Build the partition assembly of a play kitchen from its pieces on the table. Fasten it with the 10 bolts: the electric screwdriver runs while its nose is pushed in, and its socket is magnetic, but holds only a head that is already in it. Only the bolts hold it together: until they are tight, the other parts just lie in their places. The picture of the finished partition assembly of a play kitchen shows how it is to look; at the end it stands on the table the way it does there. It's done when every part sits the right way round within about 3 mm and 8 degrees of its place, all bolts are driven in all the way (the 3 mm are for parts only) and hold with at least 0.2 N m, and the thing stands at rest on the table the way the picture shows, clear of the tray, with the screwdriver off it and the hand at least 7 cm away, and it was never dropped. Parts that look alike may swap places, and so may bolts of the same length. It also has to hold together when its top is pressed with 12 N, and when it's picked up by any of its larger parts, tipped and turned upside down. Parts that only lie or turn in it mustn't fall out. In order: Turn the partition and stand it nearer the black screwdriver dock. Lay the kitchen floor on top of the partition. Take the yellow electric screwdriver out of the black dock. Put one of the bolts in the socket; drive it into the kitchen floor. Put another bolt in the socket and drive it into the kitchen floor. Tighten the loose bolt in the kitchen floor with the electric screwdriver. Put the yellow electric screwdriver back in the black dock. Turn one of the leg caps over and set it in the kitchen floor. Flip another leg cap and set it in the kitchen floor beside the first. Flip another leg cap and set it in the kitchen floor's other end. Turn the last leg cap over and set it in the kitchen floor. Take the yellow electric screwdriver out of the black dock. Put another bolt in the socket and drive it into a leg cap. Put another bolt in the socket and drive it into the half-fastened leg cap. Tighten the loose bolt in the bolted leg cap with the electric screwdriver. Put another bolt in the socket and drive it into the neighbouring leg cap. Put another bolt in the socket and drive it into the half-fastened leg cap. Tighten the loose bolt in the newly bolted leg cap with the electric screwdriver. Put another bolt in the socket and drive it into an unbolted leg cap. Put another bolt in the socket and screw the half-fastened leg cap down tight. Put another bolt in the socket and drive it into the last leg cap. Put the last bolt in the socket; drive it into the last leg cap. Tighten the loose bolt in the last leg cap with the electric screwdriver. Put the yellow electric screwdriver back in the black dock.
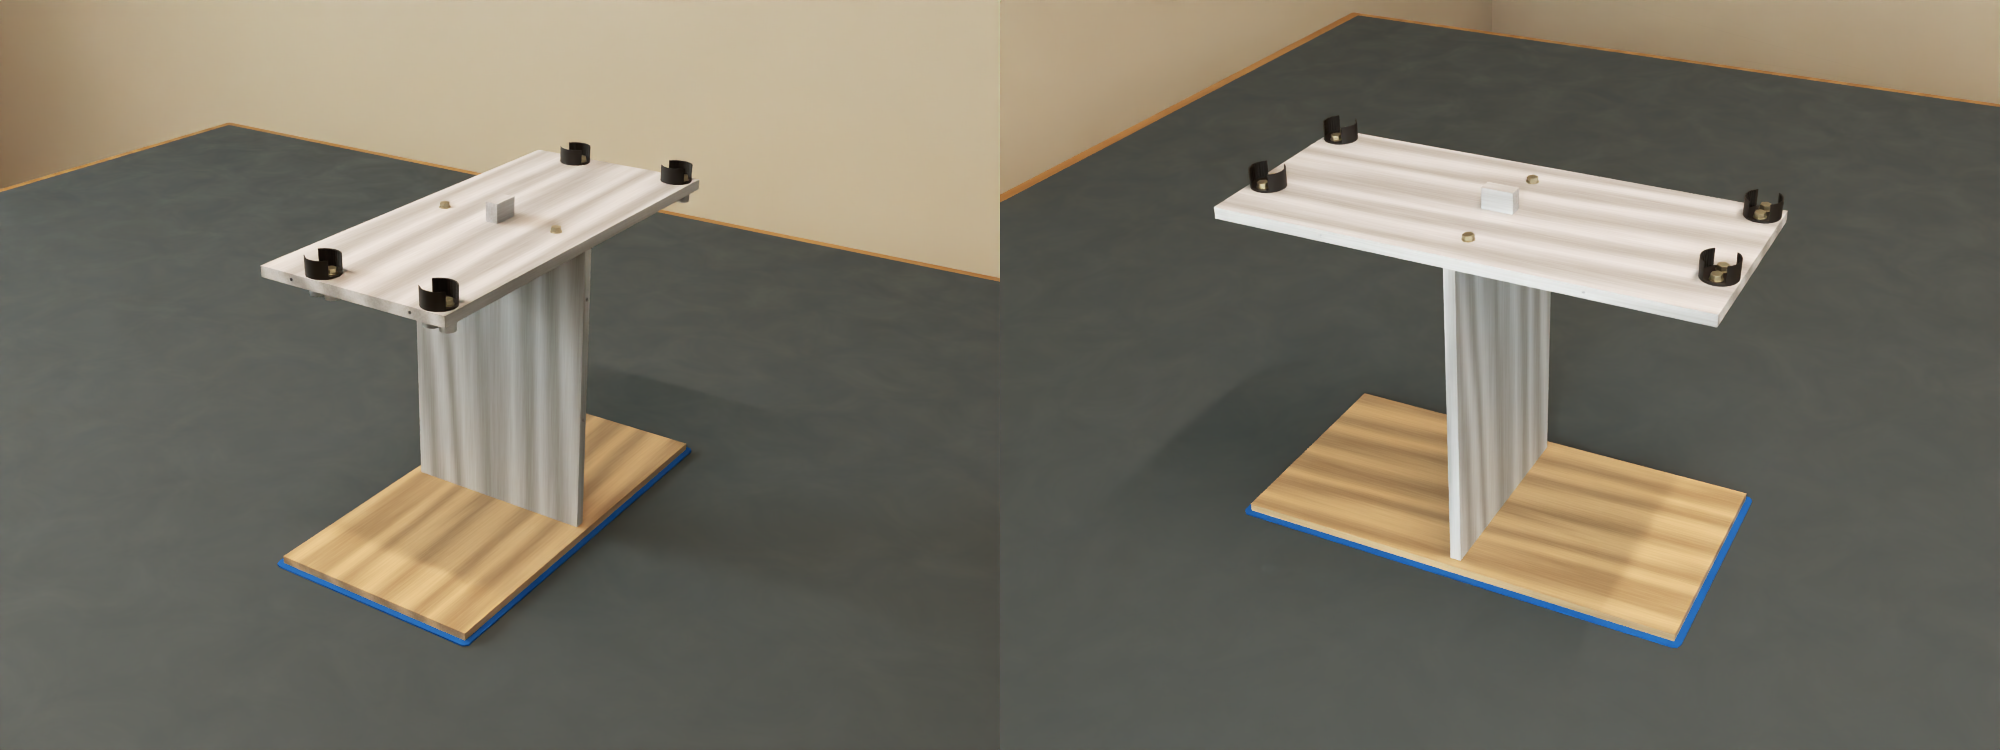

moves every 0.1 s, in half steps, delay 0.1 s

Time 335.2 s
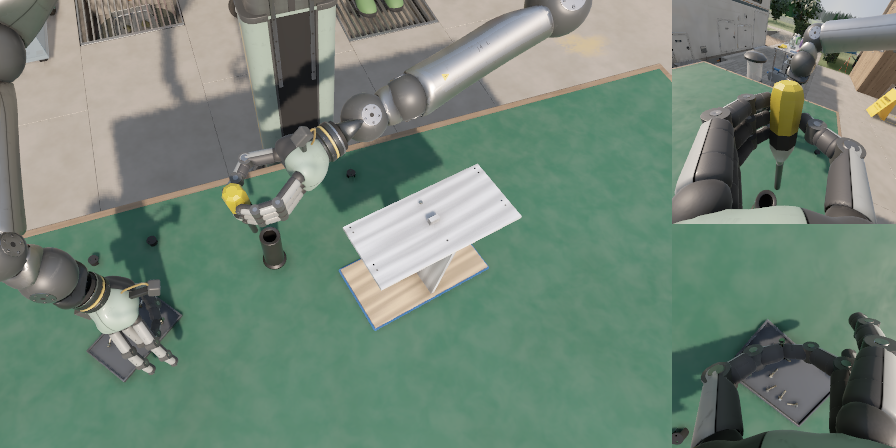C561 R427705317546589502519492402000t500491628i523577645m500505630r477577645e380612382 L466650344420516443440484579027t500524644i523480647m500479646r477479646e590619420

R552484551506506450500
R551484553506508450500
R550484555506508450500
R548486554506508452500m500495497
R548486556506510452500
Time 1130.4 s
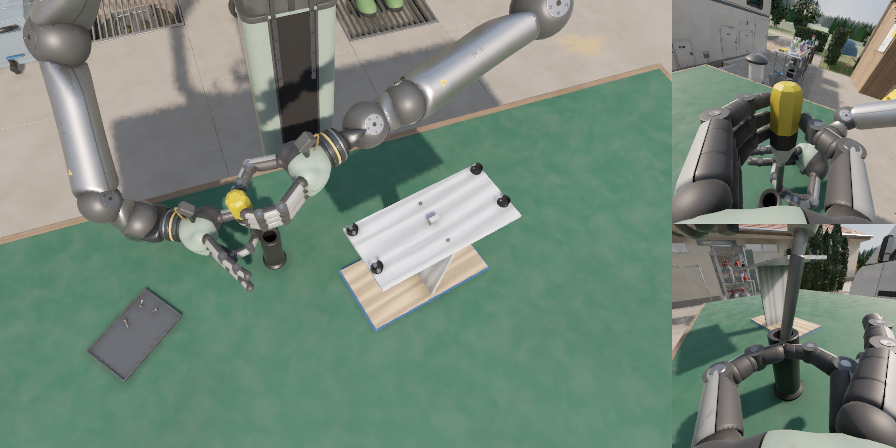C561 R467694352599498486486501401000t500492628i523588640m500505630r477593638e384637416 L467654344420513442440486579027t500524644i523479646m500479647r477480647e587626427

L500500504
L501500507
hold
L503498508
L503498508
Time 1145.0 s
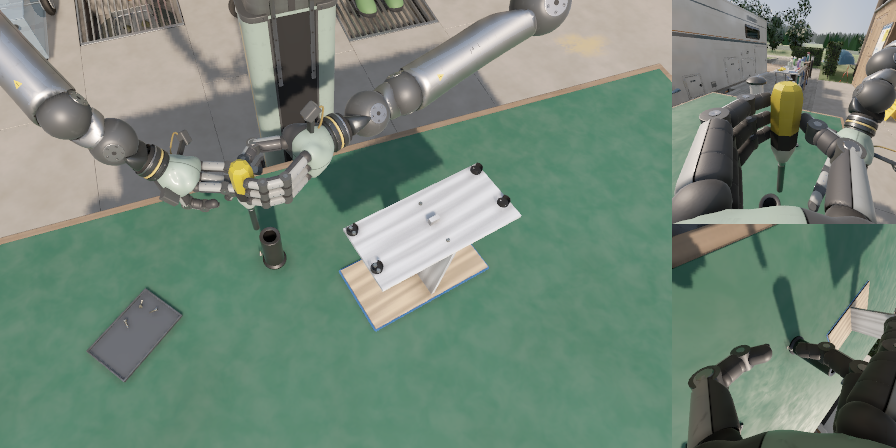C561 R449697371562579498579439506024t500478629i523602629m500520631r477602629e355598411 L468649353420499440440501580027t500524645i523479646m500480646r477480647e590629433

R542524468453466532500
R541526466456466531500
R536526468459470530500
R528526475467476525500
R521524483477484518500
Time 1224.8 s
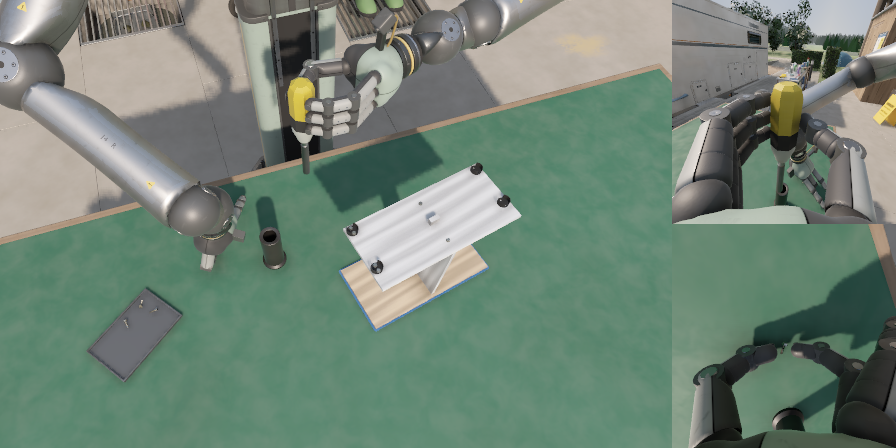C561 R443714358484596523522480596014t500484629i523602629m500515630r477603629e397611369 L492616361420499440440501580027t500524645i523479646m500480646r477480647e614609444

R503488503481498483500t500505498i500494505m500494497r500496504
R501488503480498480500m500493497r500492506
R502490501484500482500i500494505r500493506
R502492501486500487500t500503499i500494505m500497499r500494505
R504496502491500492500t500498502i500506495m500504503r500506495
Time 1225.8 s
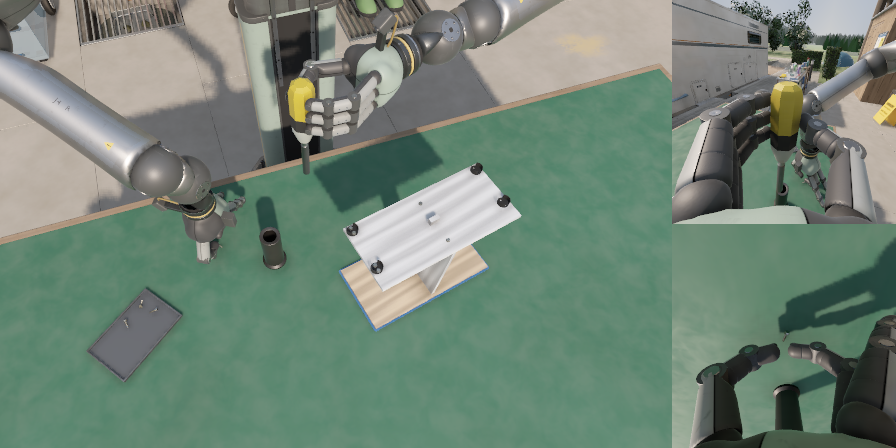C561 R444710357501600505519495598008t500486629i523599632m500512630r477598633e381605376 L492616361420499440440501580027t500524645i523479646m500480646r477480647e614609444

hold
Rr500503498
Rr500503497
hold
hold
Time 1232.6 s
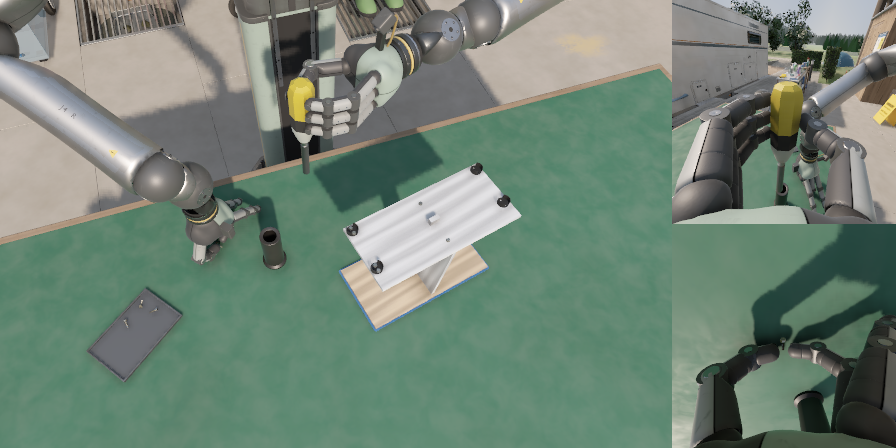C561 R444715358502600505549495587008t500486629i523599632m500512630r477603629e382607377 L492616361420499440440501580027t500524645i523479646m500480646r477480647e614609444

hold
hold
Lm500512496
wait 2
R501500503
R501502503 Lr500515494
R501504503
R501504503
R501504503 Lr500515495
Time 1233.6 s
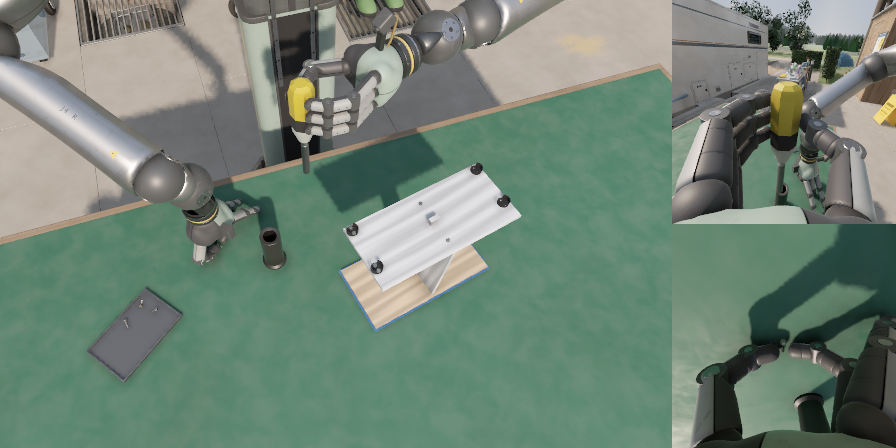C561 R444716358502600505549495587008t500486629i523599632m500512630r477603629e382608377 L492616361420499440440501580027t500524645i523479646m500480646r477480647e614609444

Rt500502500i500504497m500498500
Rt500504501m500495500
hold
Rm500495500
R502504505t500503501m500495500
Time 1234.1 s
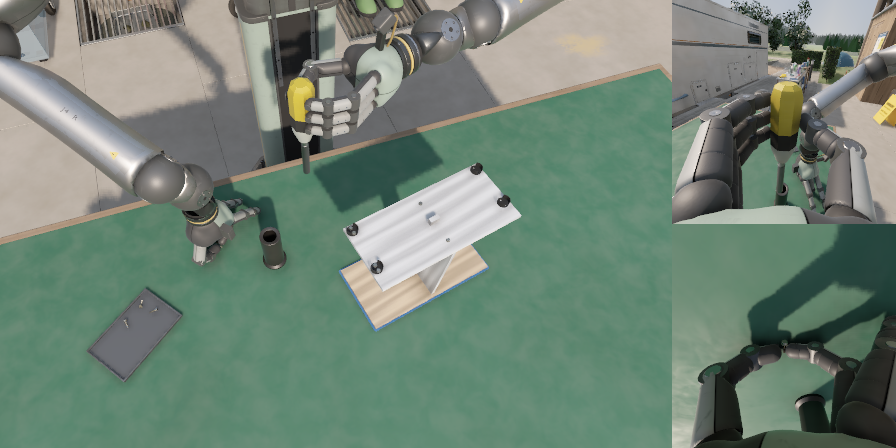C561 R444716358502600504549495587002t500489628i523602630m500509630r477603629e382608377 L492616361420499440440501580027t500524645i523479646m500480646r477480647e614609444

R502504505500500500500t500503501
Rt500503501
Rt500499500m500499499
Rt500501499i500498502m500496498r500497503
Ri500495504m500495497r500494505
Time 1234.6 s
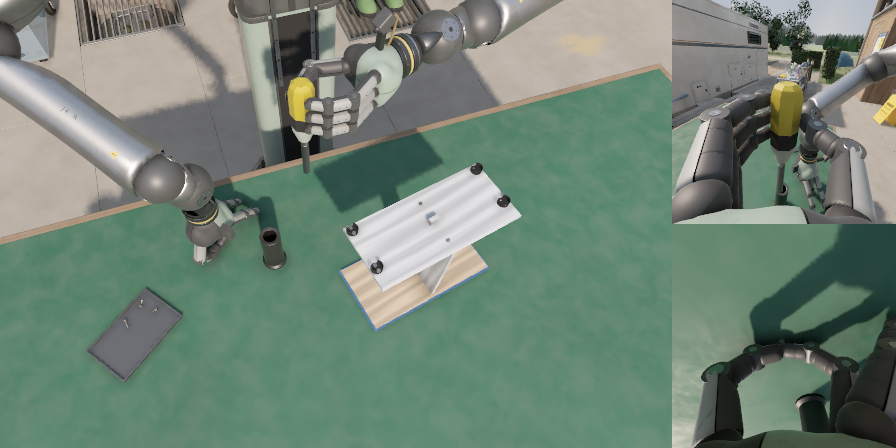C561 R444716357502600504549496587000t500491628i523602629m500506630r477603629e382608377 L492616361420499440440501580027t500524645i523479646m500480646r477480647e614609444

Ri500494505
Rt500503499i500494505r500494505
Ri500494505m500495497r500494505
R500502504i500494505m500494497r500494505e498524519
Rt500504499i500494505r500494505
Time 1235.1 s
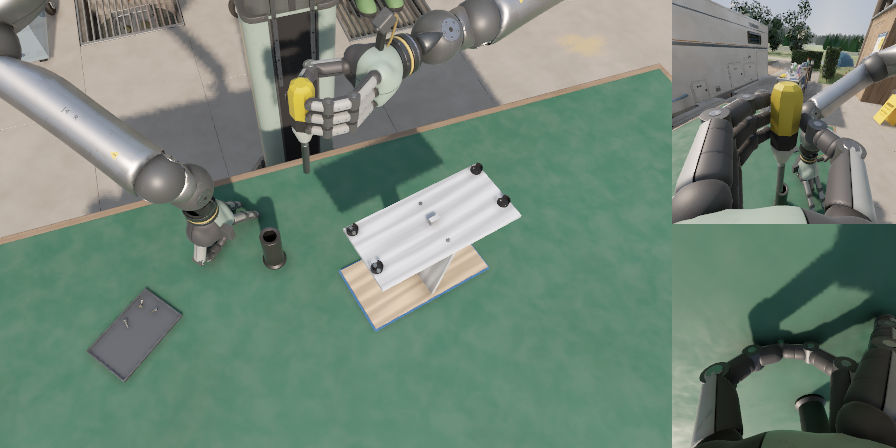C561 R444716358502600504549495587000t500490628i523596635m500505630r477596635e382609378 L492616361420499440440501580027t500524645i523479646m500480646r477480647e614609444

Rm500493496
R499502502t500504498i500495504r500495504
R499500502
R499496502r500495503
R499494502r500496503
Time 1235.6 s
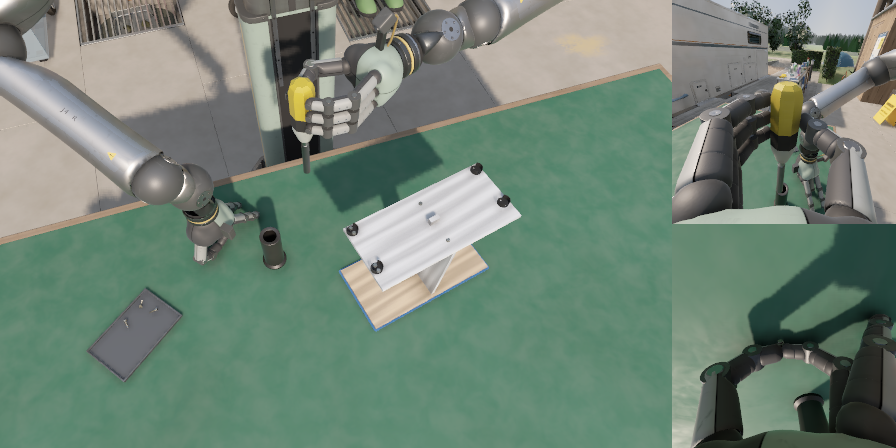C561 R444716358503600505549494587000t500490628i523593637m500504630r477592638e382610379 L492616361420499440440501580027t500524645i523479646m500480646r477480647e614609444

R497488501
R498480499i500497502
R500470500
R501466503
R501478503i500499501
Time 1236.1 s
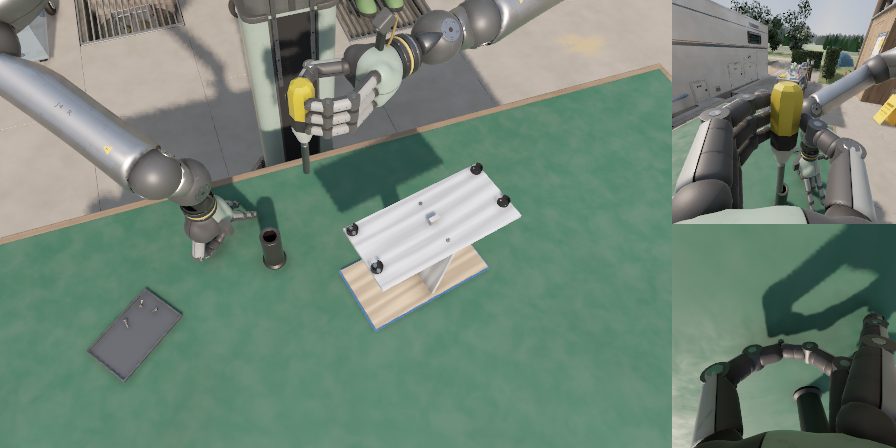C561 R444712358502600505549495587000t500490628i523589640m500504630r477589640e381609379 L492616361420499440440501580027t500524645i523479646m500480646r477480647e614609444

hold
hold
hold
Ri500501499
hold
hold
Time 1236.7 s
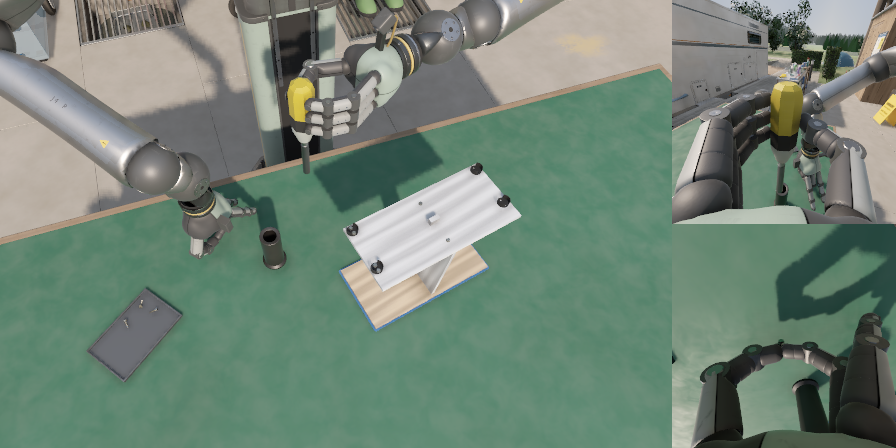C561 R444709358502600504549495587000t500490628i523587642m500504630r477589640e380607379 L492616361420499440440501580027t500524645i523479646m500480646r477480647e614609444

hold
hold
hold
hold
hold
hold
Rm500494497
hold
R499498502
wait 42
Lr500514495
hold
hold
hold
hold
hold
hold
hold
hold
hold
hold
hold
Rm500495497
hold
hold
hold
hold
hold
hold
hold
hold
hold
hold
hold
hold
hold
hold
hold
hold
hold
hold
hold
Li500514495
hold
hold
hold
hold
hold
hold
hold
hold
hold
hold
hold
hold
R503496503501504498500
R509494508503510497500
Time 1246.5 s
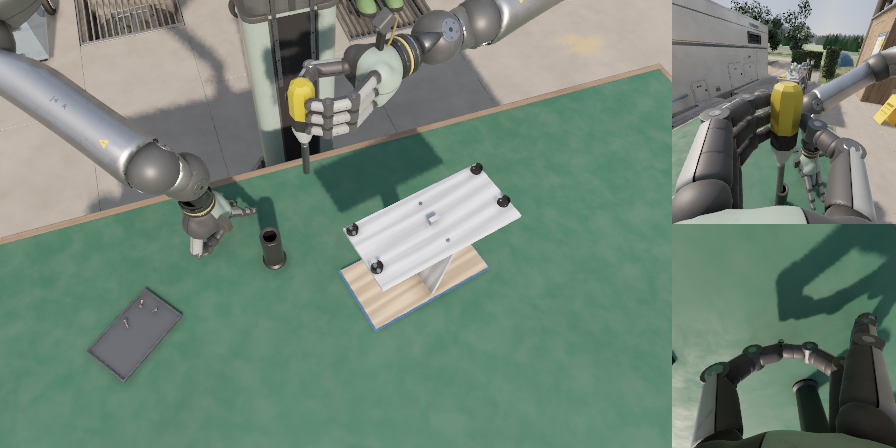C561 R444709358502600505549495587000t500490628i523584643m500504630r477589640e380607379 L492616361420499440440501580027t500524645i523479646m500480646r477480647e614609444

R518490514508518492500
R528484521515528487500t500505497
R536480529520538485500
R546474535523548482500t500504497
R549470537529554480500
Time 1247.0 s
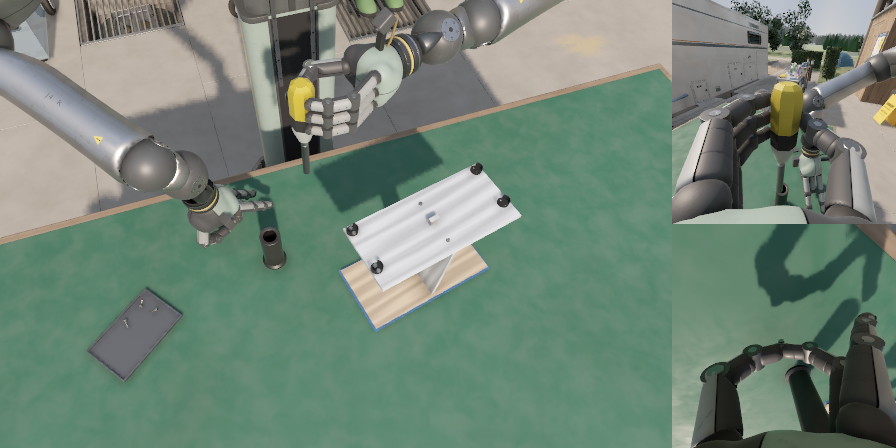C561 R451706363515598515569479570000t500490628i523584643m500504630r477589640e379608380 L492616361420499440440501580027t500524645i523479646m500480646r477480647e614609444

R550466535533554479500
R550468531533552479500 Lm500513496
R549468528534554482500
R543468521538552484500
R538468512540550483500
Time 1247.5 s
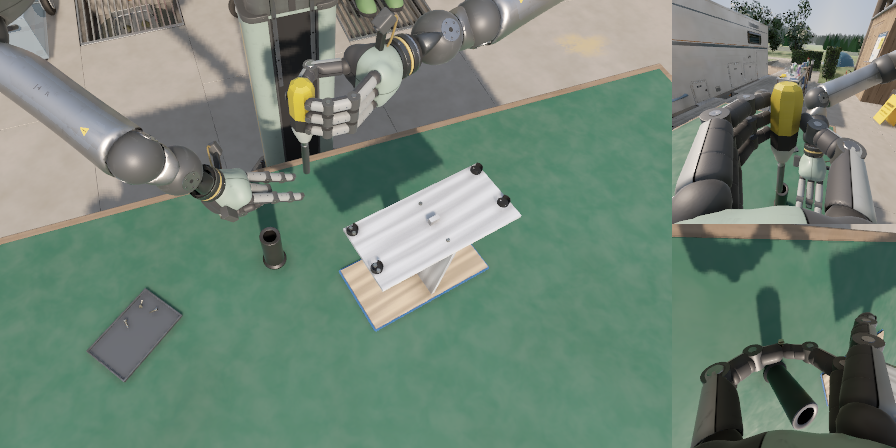C561 R466697372543586528586451517000t500490628i523584643m500504630r477589640e375608384 L492616361420499440440501580027t500524645i523479646m500480646r477480647e614609444

R530472500540550485500
R517476486540550485500 L499498502
R504482471540550485500 L496502500
R486490457539550486500 L491510496503500499500
R472498449541550487500 L482520490504500500500
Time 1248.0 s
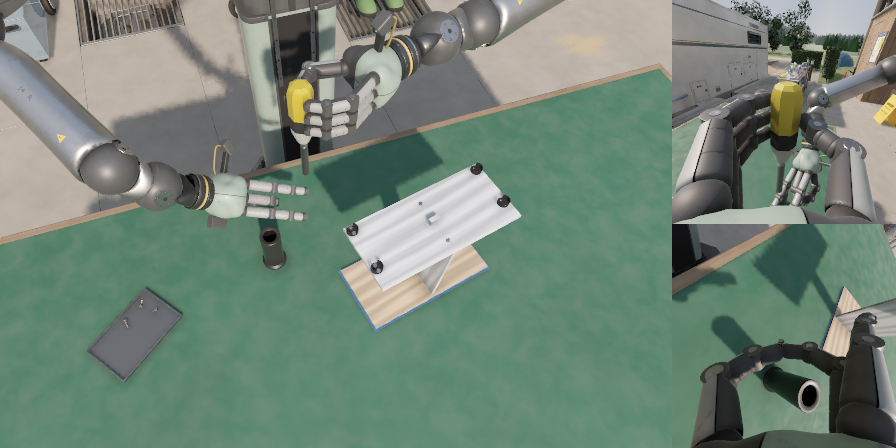C561 R470690366571564529569446452000t500490628i523584643m500504630r477589640e371609391 L491618360420499440440500580027t500524645i523479646m500480646r477480647e613610443

R459506443540548485500 L474534484507500499500e475514472
R455510443539548480500 L465544480507500499500
R459512454541546476500 L460548476509500500500
R468512469540542474500 L458552477512500499500
R479510482540540469500 L460554476510500498500e459522465
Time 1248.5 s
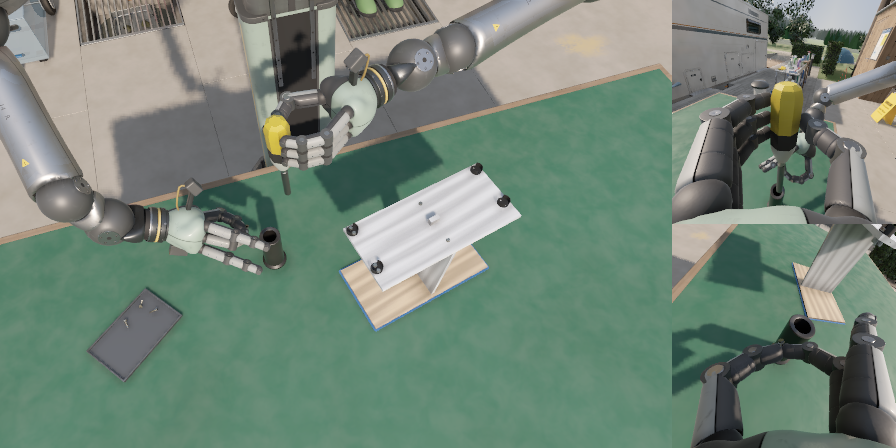C561 R461692353589542516534462414000t500490628i523584643m500504630r477589640e370612395 L482628354420504441441495580027t500524645i523479646m500480646r477480647e607614437

R491506496539538465500 L461554474510500498500
R499504506536536463500 L459552473510498498500
R506504511531532463500 L460550476509498500500
R514502513528526466500 L467544481509500500500
R522500510521520472500 L476538485507500499500e468510479
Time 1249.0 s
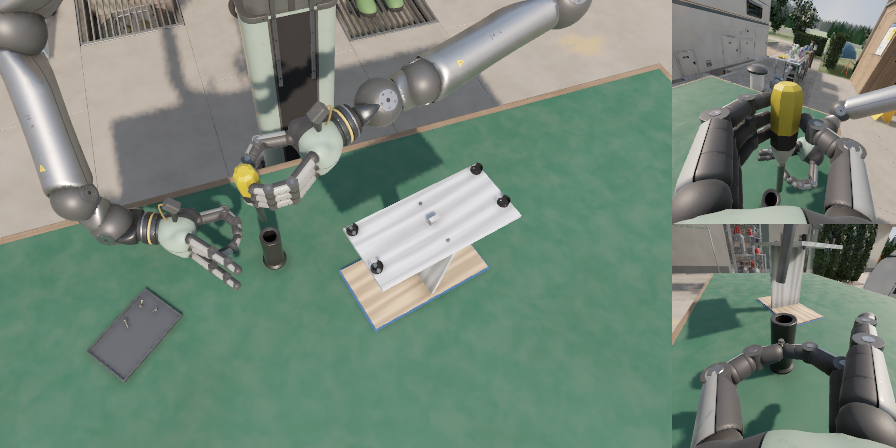C561 R460694352600506492492493401000t500490628i523584643m500504630r477589640e375628411 L470645346420511441440488579027t500524645i523479646m500480646r477480647e592623428

R526500505512512483500 L484526491
R525500502506508492500 L493516497503500499500
R519498502503504497500 L497506501
R512498503
hold
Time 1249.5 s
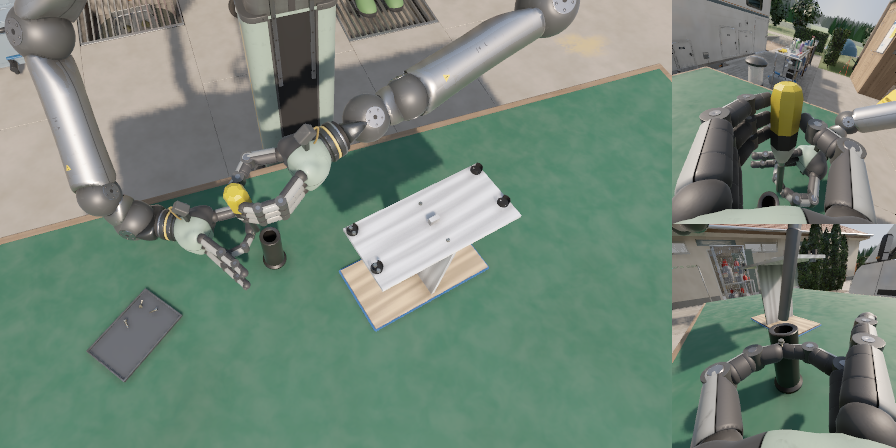C561 R465694352599498485485501401000t500490628i523584643m500504630r477589640e379633415 L467650344420513442440486579027t500524645i523479646m500480646r477480647e589624426

Rt500504497
hold
hold
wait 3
Rt500503498i500505497m500498499
Ri500507495m500499500r500503498
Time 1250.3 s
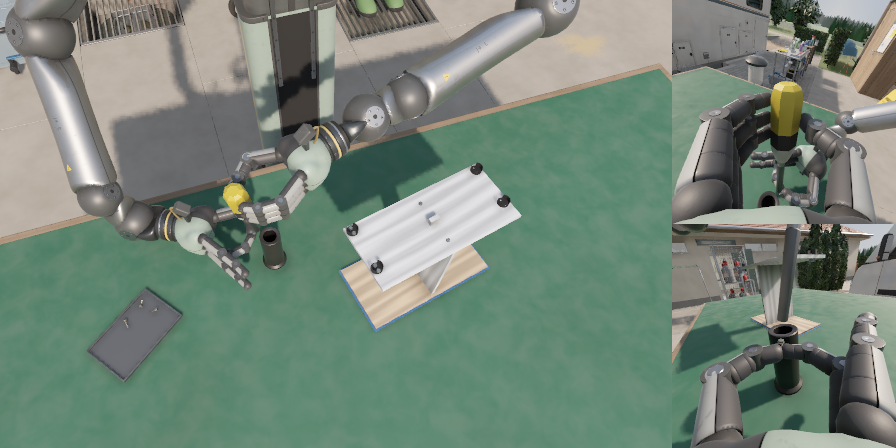C561 R465694352599498485485501401000t500490628i523584643m500504630r477589640e379633415 L467650345420513442440487579027t500524645i523479646m500480646r477480647e589624426

Ri500508495r500504497
Ri500507495r500504497
Rm500498500r500503497
hold
Rt500503498i500504497r500504497
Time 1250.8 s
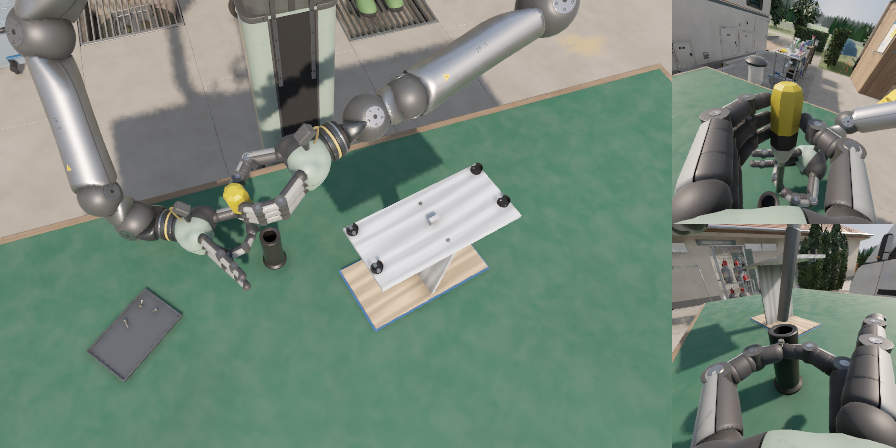C561 R465694352599498485485501401000t500491628i523590639m500504630r477590639e379633415 L467650345420513442440487579027t500524645i523479646m500480646r477480647e589624426

hold
hold
R503496503m500497499
R508494501
R513494501
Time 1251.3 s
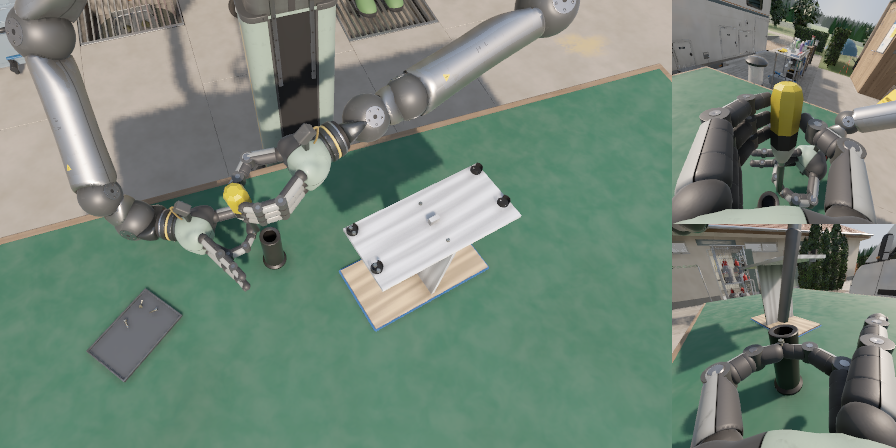C561 R465694352599498485485501401000t500491628i523592638m500504630r477592638e379633415 L467650345420513442440487579027t500524645i523479646m500480646r477480647e589624426

R513496501t500504498
R510498502
R505500502 L501498503
Rt500503498
hold
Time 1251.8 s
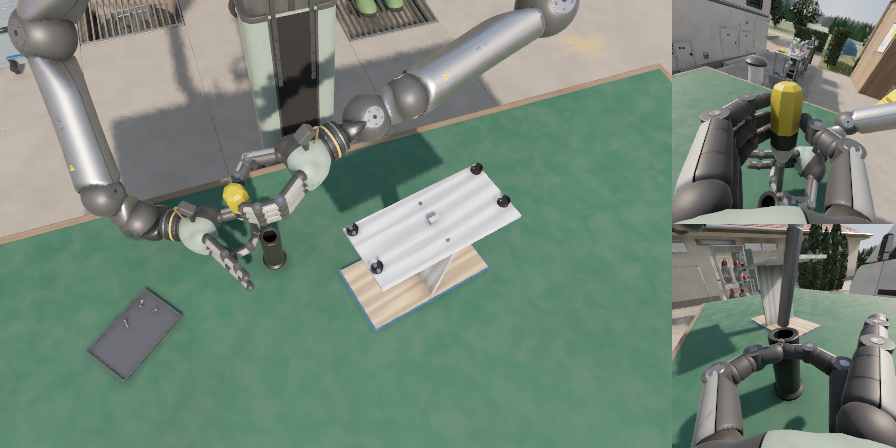C561 R467694352599498485485501401000t500491628i523592638m500504630r477592638e380634415 L467650345420513442440487579027t500524645i523479646m500480646r477480647e589624426

hold
hold
hold
hold
hold
hold
hold
hold
hold
hold
hold
Li500513496
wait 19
L503504503
L504514506
L502518505
L501514503
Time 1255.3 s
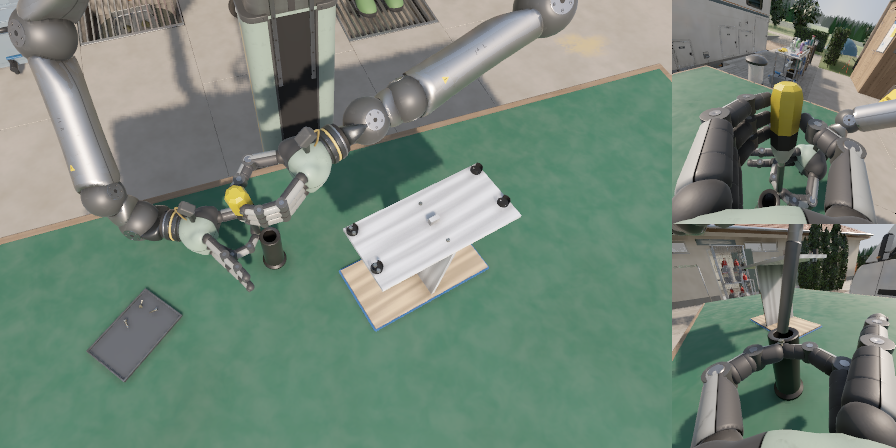C561 R467694352599498485485501401000t500491628i523592638m500504630r477592638e380634415 L467653345420513442440487579027t500524645i523479646m500480646r477480647e588625427

L501508503
L503504503
hold
L502500505
L501498507
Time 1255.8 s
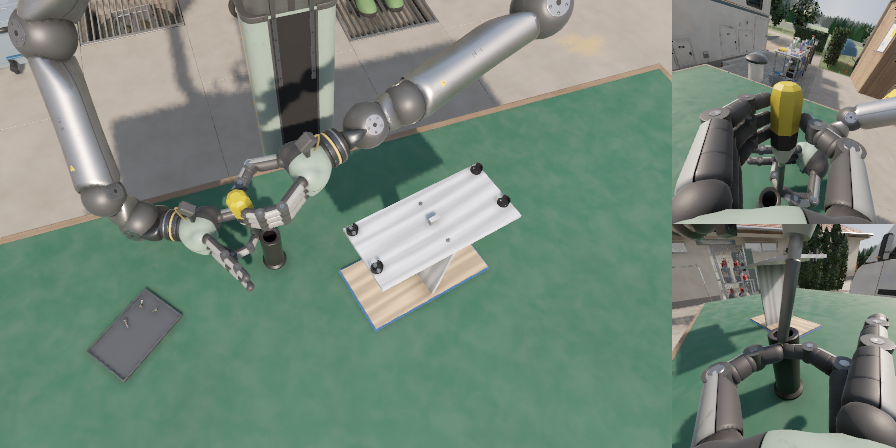C561 R467694352599498485485501401000t500491628i523592638m500504630r477592638e380634415 L467654345420513442440486579027t500524645i523479646m500480646r477480647e588626427

L503498508
L503500508
L503500508
L503500514493500501500
L504500526484500502500
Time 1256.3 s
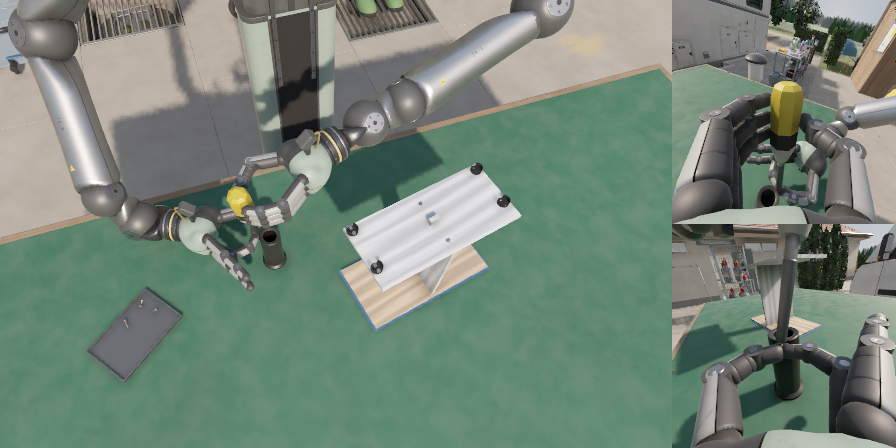C561 R467694352599498485485501401000t500491628i523592638m500504630r477592638e380634415 L468654347420511441440488579027t500524645i523479646m500480646r477480647e588626428

L507502534477500503500e502514520
L511504535472500503500
L510506528479500504500
L507510514
L505512502498500499500
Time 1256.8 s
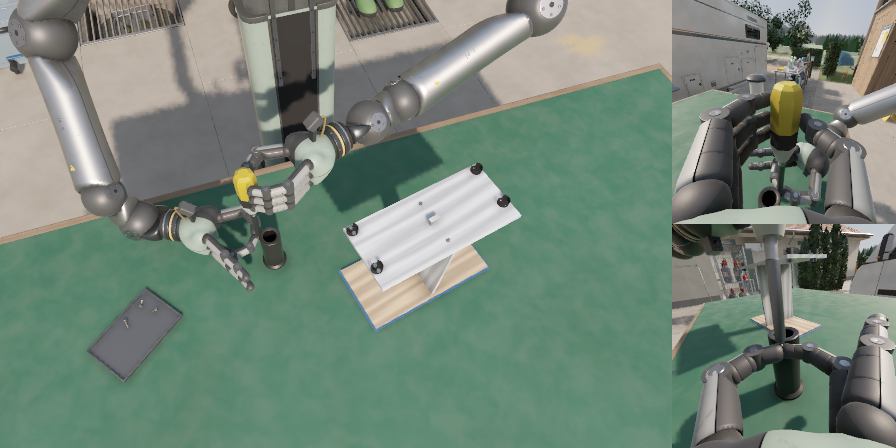C561 R467694352599498485485501401000t500491628i523592638m500504630r477592638e380634415 L469654353420498440440501580027t500524645i523479646m500480646r477480647e589630433

hold
L504508502
Lr500513496
L503502503
L501498503
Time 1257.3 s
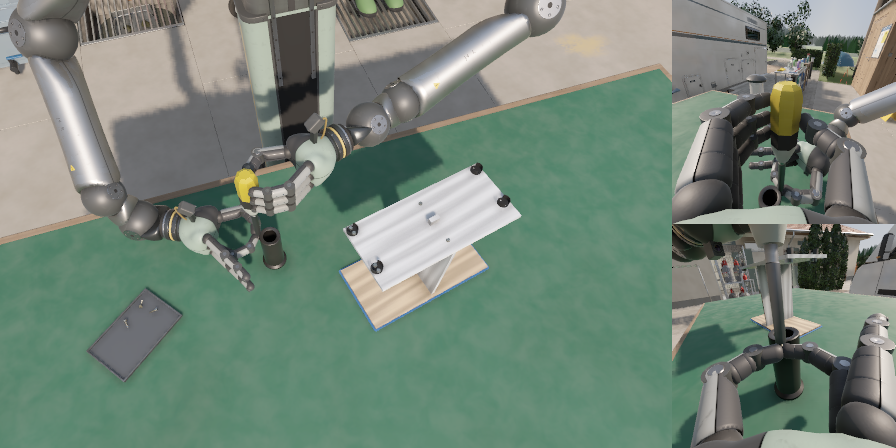C561 R467694352599498485485501401000t500491628i523592638m500504630r477592638e380634415 L469655353420498440440501580027t500524645i523479646m500480646r477480647e588630434

L501498503
Rt500504498 L502498501i500514495
Rt500505497i500502499m500496498r500501499 L502500501
Ri500501500m500495498
Ri500499501m500494498r500499500
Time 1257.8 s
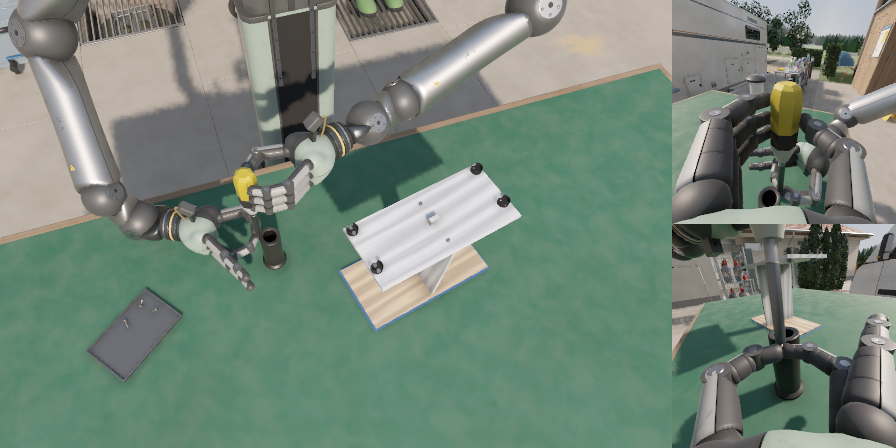C561 R467694352599498485485501401000t500491628i523592638m500504630r477591639e380634415 L469654353420498440440501580027t500524645i523479646m500480646r477480647e588630434

Ri500497502
Rr500501500
R504498502t500504497m500496498r500502499
Rt500501499i500502499m500499499r500502499
Rt500499500m500501500
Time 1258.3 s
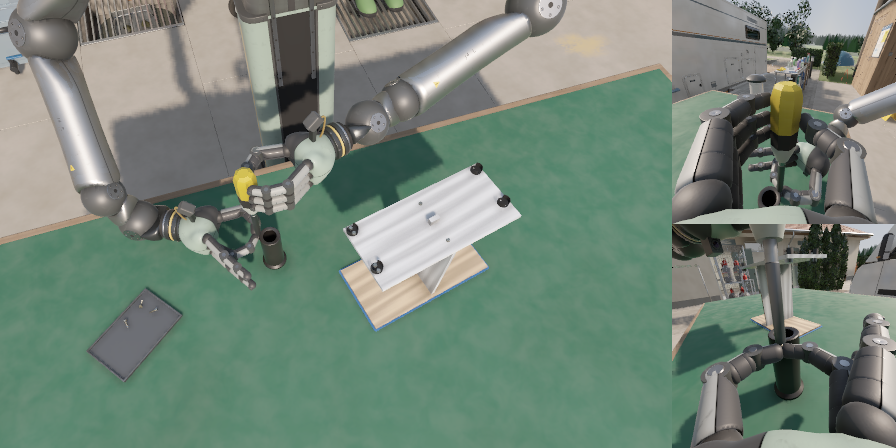C561 R467694352599498485485501401000t500490628i523590640m500504630r477589640e380634415 L469654353420498440440501580027t500524645i523479646m500480646r477480647e588630434

hold
Rt500499500m500501500
Rt500498500m500502500
Rt500496500m500505501
Rt500495500m500506501
Rt500497500m500506501
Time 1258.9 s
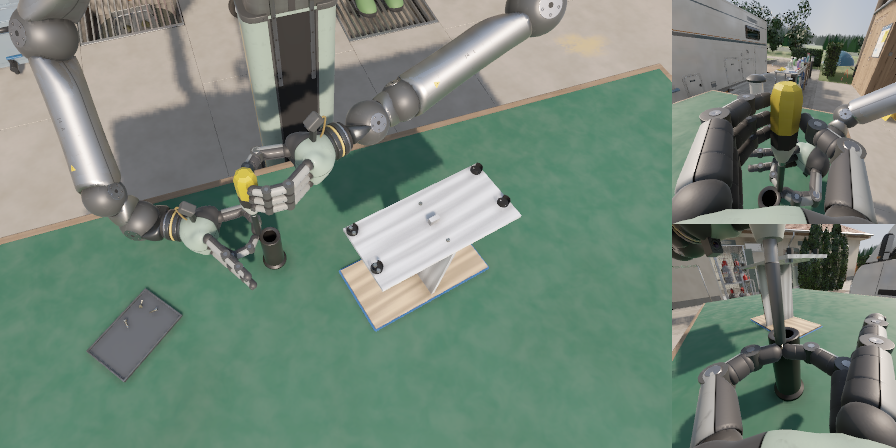C561 R467694352599498485485501401002t500487628i523590639m500507629r477588641e380634415 L469654353420498440440501580027t500524645i523479646m500480646r477480647e588630434

Rt500500501m500505502
Rt500502500
Rm500500501 L501500503
L501498503
L501496503
Rm500499500 L500490500
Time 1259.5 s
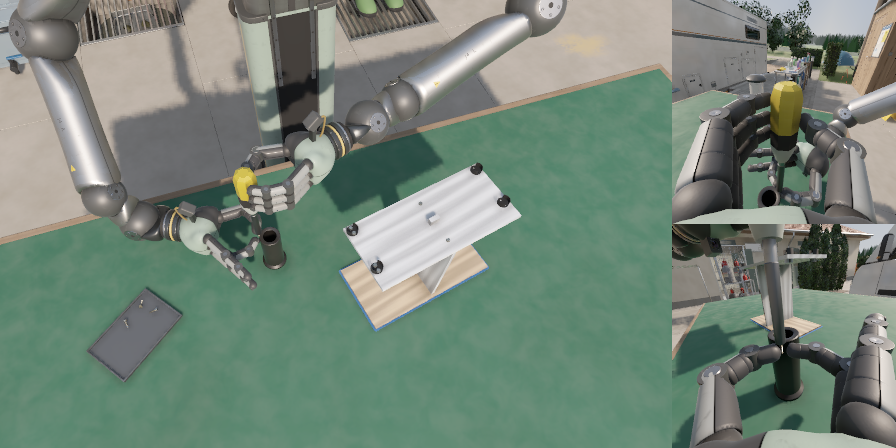C561 R467694352599498485485501401005t500487628i523590639m500510630r477588641e380634414 L469654353420498440440501580027t500524645i523479646m500480646r477480647e588630434

L500482500
Rm500499500 L499476502
L500474504
Rm500499500 L500474504r500514495
L501482503
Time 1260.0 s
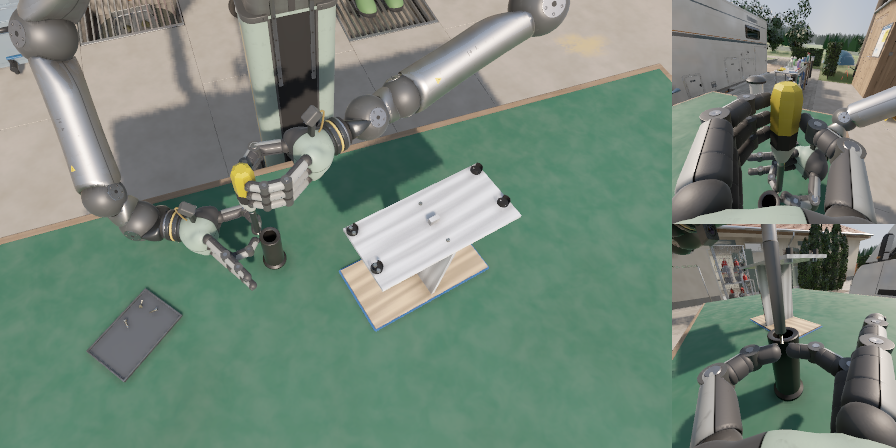C561 R467694352599498485485501401005t500487628i523590639m500510630r477588641e380634415 L468651353420499440440501580027t500524645i523479646m500480646r477480647e589629433

hold
Rm500498500
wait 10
Rm500500501
hold
hold
hold
hold
hold
hold
Rm500501500
hold
hold
hold
hold
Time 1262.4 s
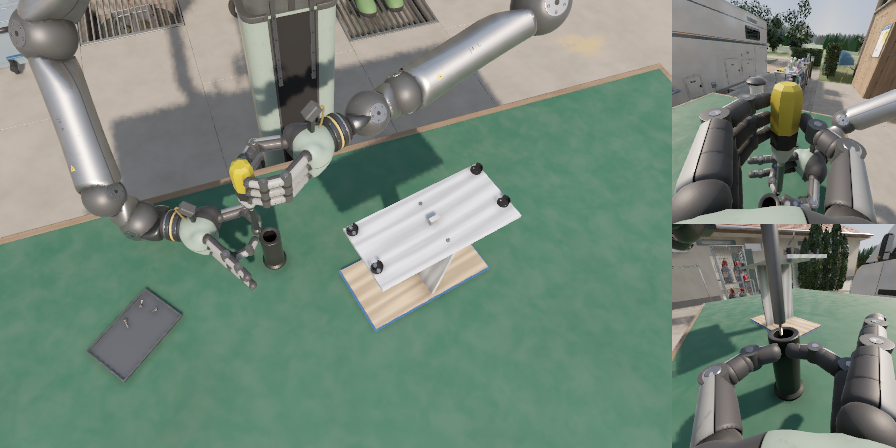C561 R467694352599498485485501401004t500487628i523590639m500509630r477588641e380634415 L468649353420499440440501580027t500524645i523479646m500480646r477480647e590628433

Rm500500501
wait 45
Rm500501501
hold
hold
hold
hold
hold
hold
hold
hold
hold
Re495494491
hold
Ri500509493m500500501r500508494e493492490 L503496503
R498498504t500504501i500512490m500496501r500515488 L509494504
R491496505m500495500 L519490506e515488500
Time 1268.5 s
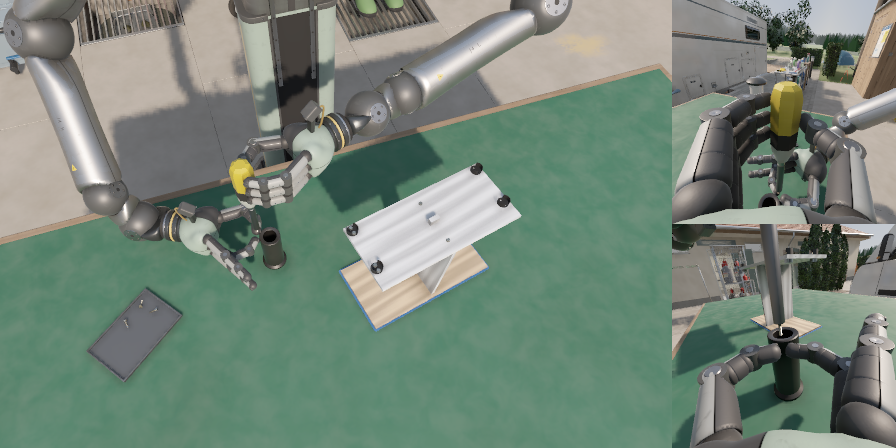C561 R467694352599498486486501401004t500488628i523594637m500509631r477590639e378632413 L469649353420499440440501580027t500524645i523479646m500480646r477480647e590628433

R490488509t500505501 L536486512
R494480513497504501500t500505500 L552480516501502503500
R512468518497506503500t500501499m500497498r500503497 L566476520
R531456524496508505500t500503497i500501499m500493496r500500499 L575472522502502501500e561460531
R551448529496512505500t500504496i500497502m500490494r500496503e480494555 L581472524
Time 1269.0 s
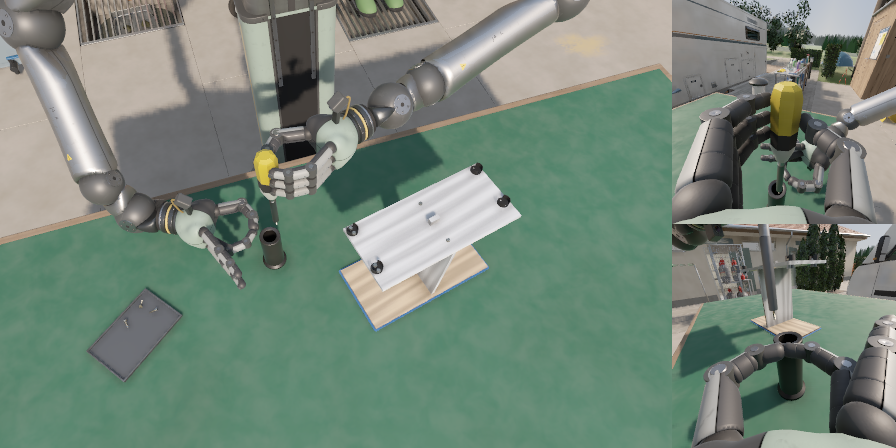C561 R467690354599499483483500401000t500492630i523599633m500506631r477600632e375630419 L480645356419498441441500581027t500524645i523479646m500480646r477480647e599623438

R569448532498514505500i500494504r500495504 L583472521500502500500
R581452535498516505500i500494504r500495504 L581472520501504503500
R583460539498516505500i500497502r500497502 L579472519
R587468540500516504500r500498501 L580474522500502500500e546452544
R587474540501516503500i500502499r500498501 L580474522500502500500
